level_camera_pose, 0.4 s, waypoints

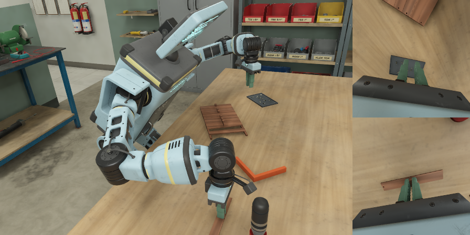R 87 657 617, 0 100 -1, -40 -1 -91, 7. L 338 567 1378, 0 100 0, -33 0 94, 17. Base. Camera 674, -3 47 88, 100 7 0
R522664404500600499460499409007 L584642594500600500467500594017 B500500500

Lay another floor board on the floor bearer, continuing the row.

R522658405500600500460500409000 L584642594500600501468500595017
